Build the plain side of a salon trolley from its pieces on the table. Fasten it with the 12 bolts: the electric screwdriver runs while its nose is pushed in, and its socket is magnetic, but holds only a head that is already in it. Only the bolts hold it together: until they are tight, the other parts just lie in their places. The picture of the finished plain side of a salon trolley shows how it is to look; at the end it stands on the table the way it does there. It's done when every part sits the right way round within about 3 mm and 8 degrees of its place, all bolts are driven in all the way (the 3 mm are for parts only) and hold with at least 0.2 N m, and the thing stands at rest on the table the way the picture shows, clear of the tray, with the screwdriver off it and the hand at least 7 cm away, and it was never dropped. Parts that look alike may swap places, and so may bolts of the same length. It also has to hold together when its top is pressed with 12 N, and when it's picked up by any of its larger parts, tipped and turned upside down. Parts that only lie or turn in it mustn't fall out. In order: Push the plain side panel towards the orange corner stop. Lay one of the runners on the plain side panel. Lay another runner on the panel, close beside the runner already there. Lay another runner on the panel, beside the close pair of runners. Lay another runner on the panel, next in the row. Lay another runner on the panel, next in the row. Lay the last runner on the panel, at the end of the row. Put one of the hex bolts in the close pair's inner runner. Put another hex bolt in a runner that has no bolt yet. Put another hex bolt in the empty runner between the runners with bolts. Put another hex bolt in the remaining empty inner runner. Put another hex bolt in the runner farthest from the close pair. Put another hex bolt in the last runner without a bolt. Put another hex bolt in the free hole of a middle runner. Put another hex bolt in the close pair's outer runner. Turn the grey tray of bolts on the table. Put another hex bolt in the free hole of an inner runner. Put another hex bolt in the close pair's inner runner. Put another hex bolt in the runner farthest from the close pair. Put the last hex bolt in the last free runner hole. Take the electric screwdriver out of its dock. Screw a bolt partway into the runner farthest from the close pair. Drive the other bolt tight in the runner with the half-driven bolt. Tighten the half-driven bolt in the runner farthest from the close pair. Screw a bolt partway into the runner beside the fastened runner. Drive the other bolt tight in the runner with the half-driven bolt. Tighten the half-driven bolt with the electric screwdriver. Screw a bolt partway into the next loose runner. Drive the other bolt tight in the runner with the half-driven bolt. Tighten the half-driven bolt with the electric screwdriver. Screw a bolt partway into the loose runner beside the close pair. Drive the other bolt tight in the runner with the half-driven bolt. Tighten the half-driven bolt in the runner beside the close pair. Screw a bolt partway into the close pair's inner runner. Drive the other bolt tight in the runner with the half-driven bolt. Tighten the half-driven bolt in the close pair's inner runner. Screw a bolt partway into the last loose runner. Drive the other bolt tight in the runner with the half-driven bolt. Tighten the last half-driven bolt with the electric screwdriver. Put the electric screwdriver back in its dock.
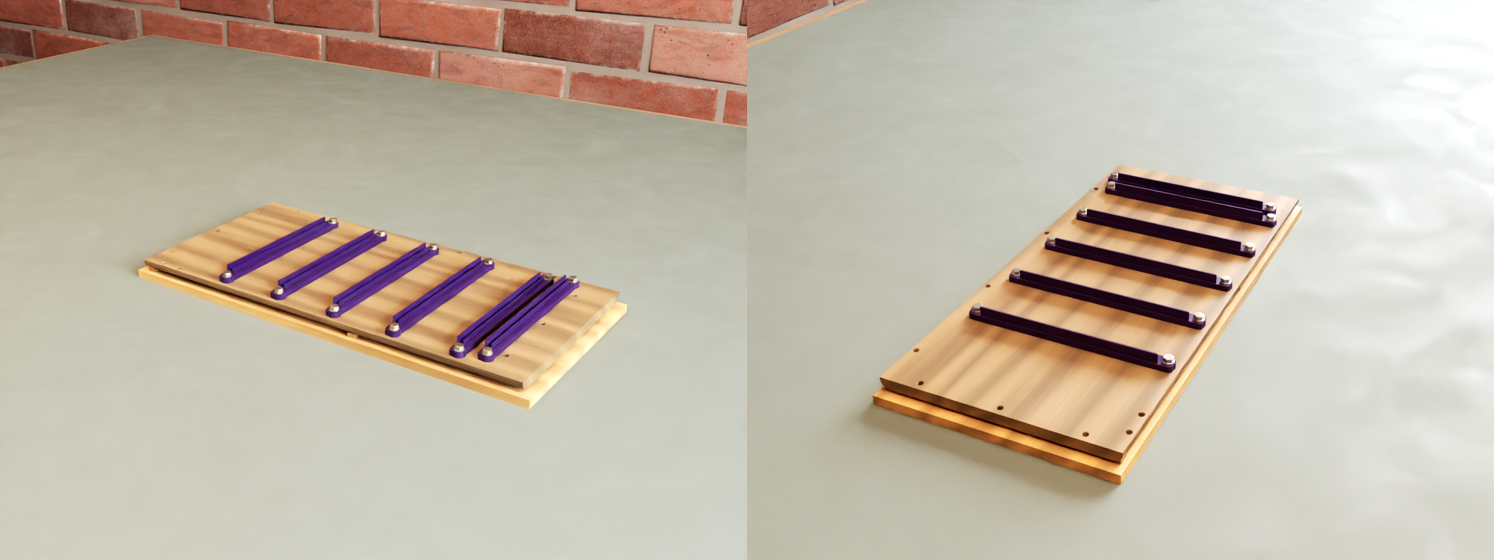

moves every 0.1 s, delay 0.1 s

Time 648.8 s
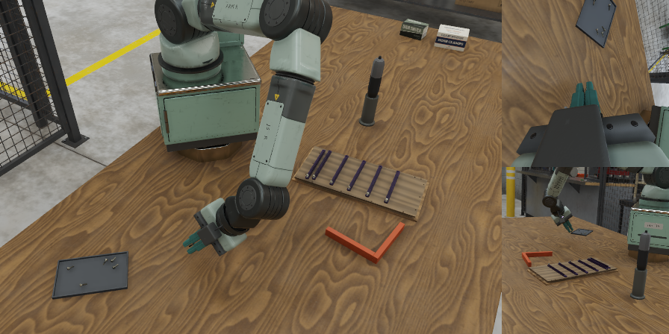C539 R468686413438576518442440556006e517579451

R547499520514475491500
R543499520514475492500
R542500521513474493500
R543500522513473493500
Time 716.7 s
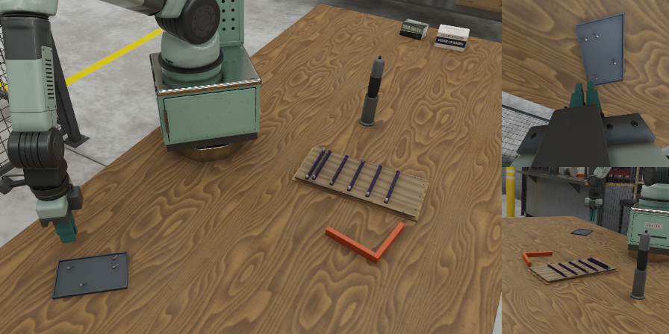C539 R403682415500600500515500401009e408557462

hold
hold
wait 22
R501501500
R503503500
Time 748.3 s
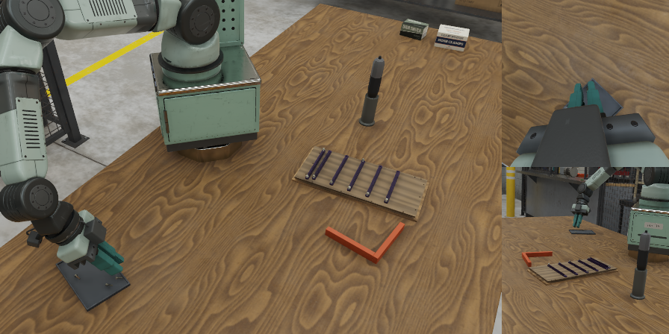C539 R430689401551586507507504400012e397583458

R500503500505501483500
R500504500505501482500
R501506499505501483500
R500509500505501485500
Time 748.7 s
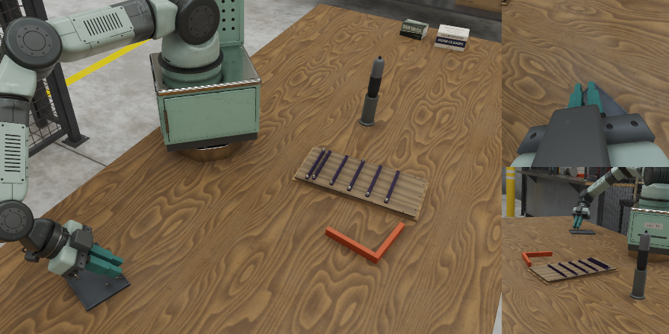C539 R430691401573567512507510401012e392603459

R500511500503501489500
R500511500501501494500
R500508500
hold
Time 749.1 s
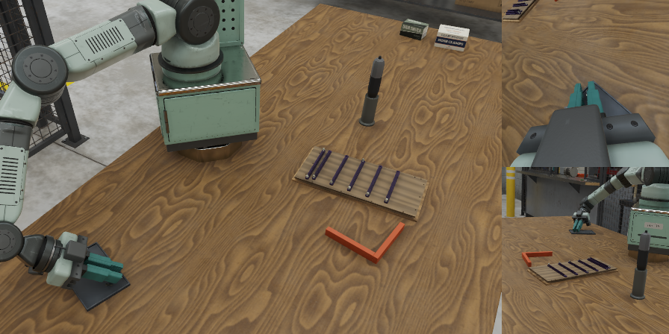C539 R430695401580558513507512401012e393613458

R500501500500500501488
hold
hold
hold
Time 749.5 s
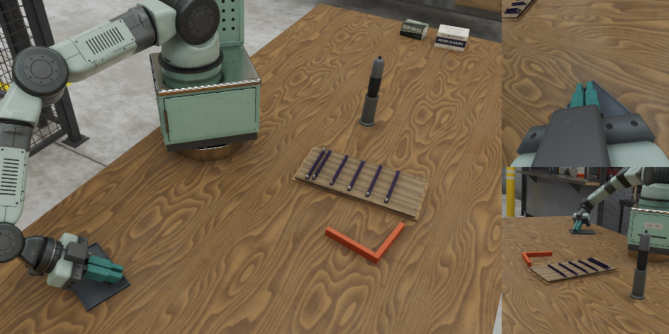C539 R430695401580559513507512401007e393612458

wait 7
Re504497496
hold
hold
hold
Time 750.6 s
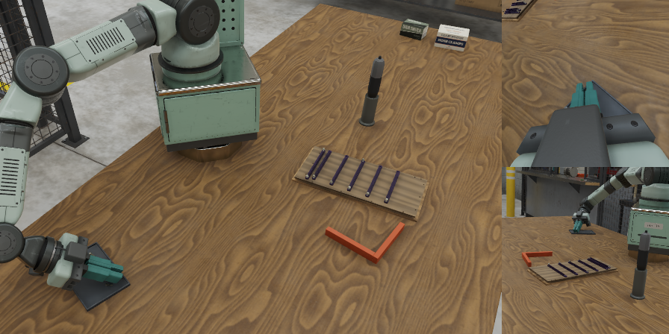C539 R430695401580559513507512401006e394612458

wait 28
R501497500
R502492500
R510488502499499501500
R524487505497498503500
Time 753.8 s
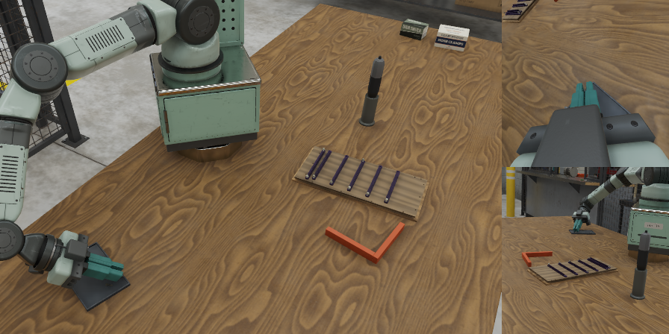C539 R431693401580559513507512401006e393610458

R537489509494498506500
R544492512492497509500
R549493515492497510500
R547494516492497509500
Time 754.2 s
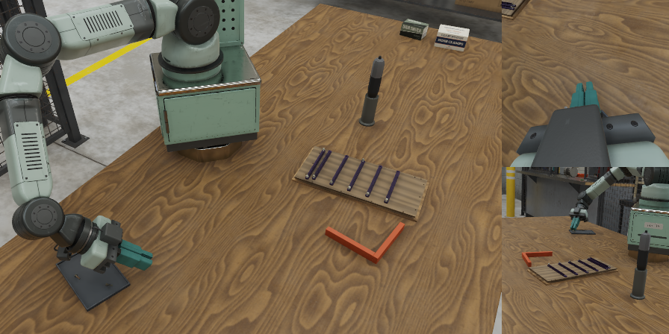C539 R448689405573568510510503401006e393597459

R548495517492496509500
R548496518492496509500
R548497519492496510500
R546497520492496510500
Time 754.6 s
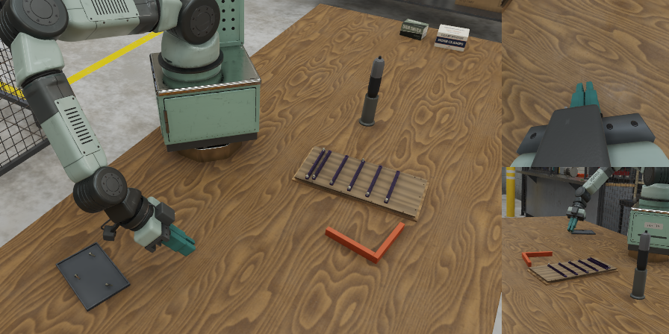C539 R468687412562578505516494401006e399582455

R546497521492495510500
R545498522493495510500
R545498522493495510500
R546498523493495511500
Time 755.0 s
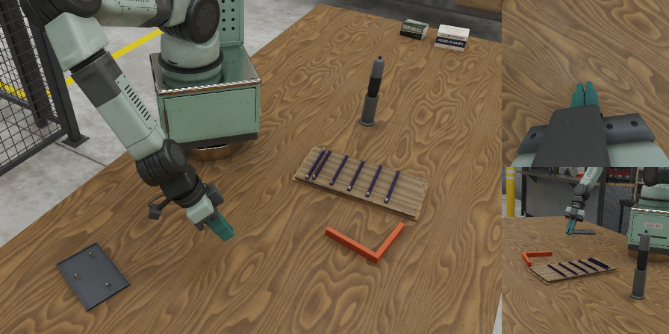C539 R488686421549587499524485404006e418569447

R544499524493495511500
R544499524493494512500
R544499525493494512500
R544499525493494512500
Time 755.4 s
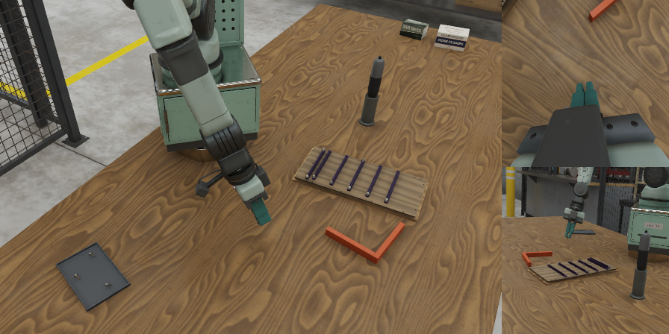C539 R507686431534594493535481408006e455555442

R545500526493494512500
R543501526494494512500
R544501528495494512500
R544500528495494512500
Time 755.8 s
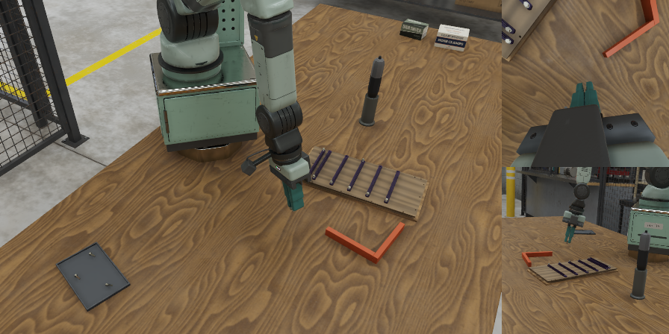C539 R526686442518597487546479414006e496549455

R545500528495493512500
R544501529495494512500
R543502530495494512500
R542503531495494512500
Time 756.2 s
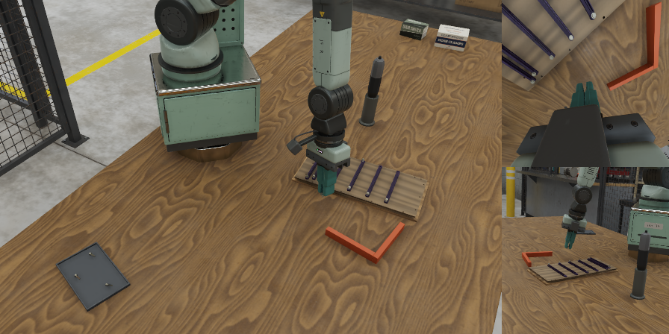C539 R545686454503598481556483419006e527551485

R543503533496494512500
R541503532497494511500
R541503533497494511500
R539503533497495510500
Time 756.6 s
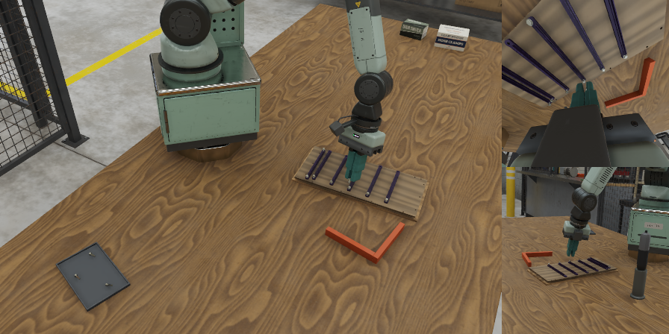C539 R563687467488596475566489425006e542561515

R539504535497495510500
R537505534497495511500
R534506533498496509500
R530507531499497506500
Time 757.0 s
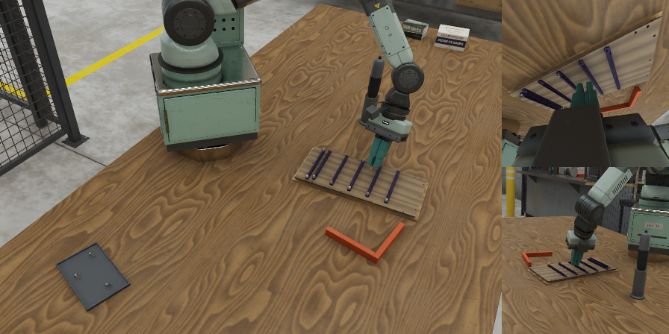C539 R580689482474592469572497431006e547574531

R522507523500498503500
R514507515
R507505508
R503502503
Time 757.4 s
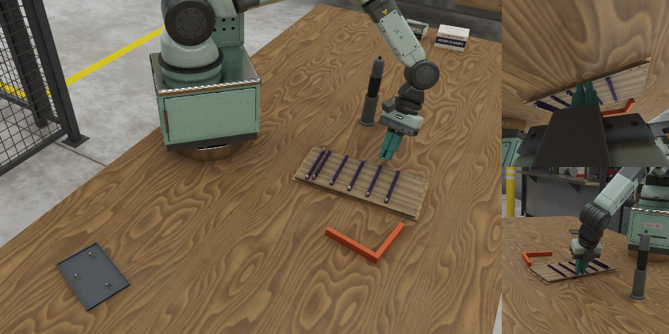C539 R588691491471590468574500432006e549584535

hold
hold
hold
Re501488471
hold
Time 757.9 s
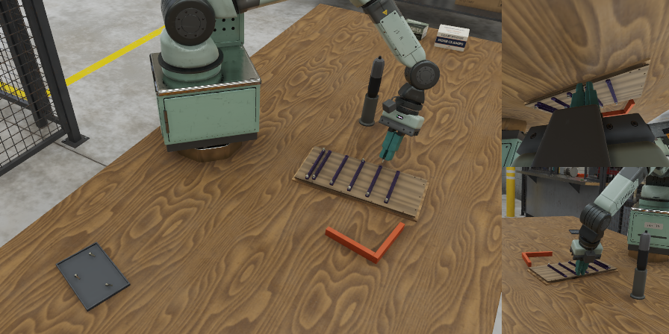C539 R588692491471590468574500432006e550584535

hold
hold
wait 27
R499500499
R497501497
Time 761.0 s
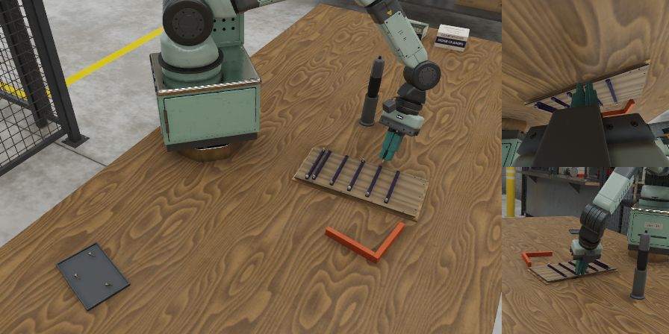C539 R588692491472591469574500432006e550581528

R496502495
R496503495
R498503497
R499502499
